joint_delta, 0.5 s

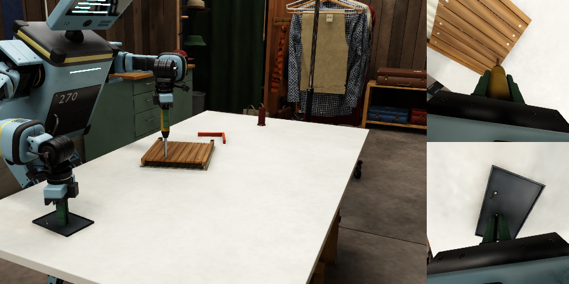R joints 84 62 -65 75 77 -81 -15, 524 -506 775, 0 0 -100, -44 90 0, 6. L joints 117 17 -86 90 89 -94 -67, 511 38 936, 0 0 -100, 64 -77 0, 34. Torso joints 394. Base. Camera 1361 -1259 1328, -43 86 -29, 89 45 2

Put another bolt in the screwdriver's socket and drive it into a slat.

R520508528544553452603494 L494501496501495506500491 T501 B500500500
